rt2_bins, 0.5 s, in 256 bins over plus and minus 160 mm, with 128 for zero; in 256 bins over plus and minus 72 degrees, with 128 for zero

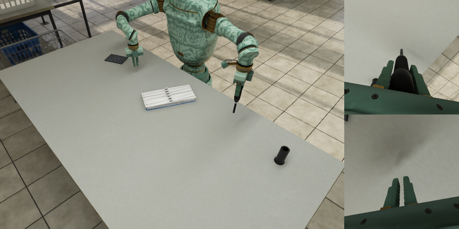R 498 -90 72, 1 2 -100, -89 46 0, 10. L 451 678 257, 0 0 -100, -94 -35 0, 34. Base. Camera 1275 1115 965, -48 -53 -70, -73 68 -1

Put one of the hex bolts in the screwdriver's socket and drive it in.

0 133 48 120 142 122 130 232 128 128 128 128 128 128 198 128 128 128
